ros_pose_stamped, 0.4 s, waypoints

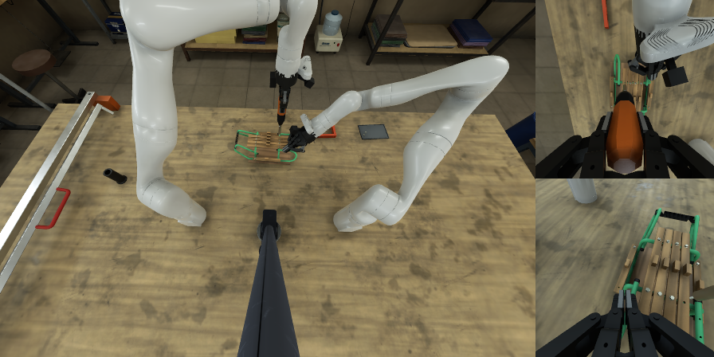R 366 -74 102, -21 68 -70, 96 29 0, 1. L 447 -37 286, 0 3 -100, -100 0 0, 33. Camera -101 2 803, 41 1 -91, 3 -100 0
right_pose: {position: {x: 0.3662, y: -0.0739, z: 0.1025}, orientation: {x: -0.548, y: -0.743, z: -0.230, w: 0.309}}
right_gripper: {position: 0.0014}
left_pose: {position: {x: 0.4473, y: -0.0367, z: 0.2859}, orientation: {x: -0.707, y: 0.707, z: 0.010, w: 0.010}}
left_gripper: {position: 0.0331}

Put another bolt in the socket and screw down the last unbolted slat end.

right_pose: {position: {x: 0.3677, y: -0.0748, z: 0.0995}, orientation: {x: -0.550, y: -0.743, z: -0.229, w: 0.306}}
right_gripper: {position: 0.0060}
left_pose: {position: {x: 0.4488, y: -0.0391, z: 0.2763}, orientation: {x: -0.707, y: 0.707, z: 0.010, w: 0.010}}
left_gripper: {position: 0.0232}
